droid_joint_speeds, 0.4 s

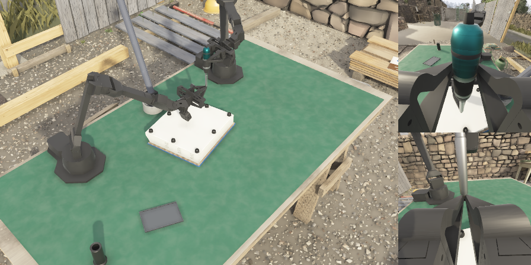R joints 62 23 102 132 39 38, 255 103 193, -1 100 -9, 100 1 0, 2. L joints 37 -15 115 81 59 86, 255 108 341, -12 -97 -21, -99 12 0, 31. Camera 1256 -977 1271, -51 53 -67, 73 69 -1

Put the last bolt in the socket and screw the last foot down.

[0.00, 0.00, 0.00, -0.01, -0.01, 0.00, 1.00, 0.00, 0.01, 0.02, 0.02, -0.01, -0.05, 0.60]
